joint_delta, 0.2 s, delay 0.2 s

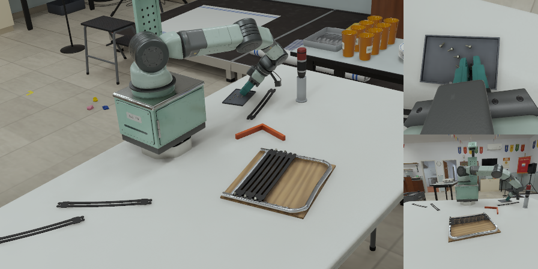R joints -61 89 47 58 -19 69 -120, -34 507 21, -56 -31 -77, -48 88 0, 11. Camera 1361 -1194 1006, -62 63 -47, 74 67 -8

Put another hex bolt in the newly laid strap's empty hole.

R500502500498500500499496
